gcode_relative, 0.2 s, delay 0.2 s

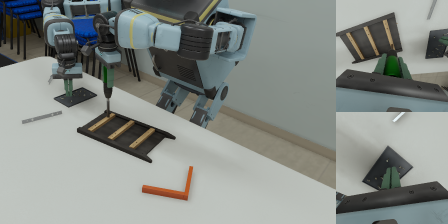R 456 -225 794, -1 0 -100, 79 -62 0, 2. L 456 3 924, 0 0 -100, -34 -94 -1, 31. Base. Camera 1222 830 1461, -70 -51 -50, -62 78 8

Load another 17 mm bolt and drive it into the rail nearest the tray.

T1 G91 G1 X0.0 Y0.0 Z0.0 A0.0 B0.0 C0.0 S0.0
T2 G91 G1 X6.5 Y1.2 Z0.0 A-0.5 B2.4 C0.0 S0.0
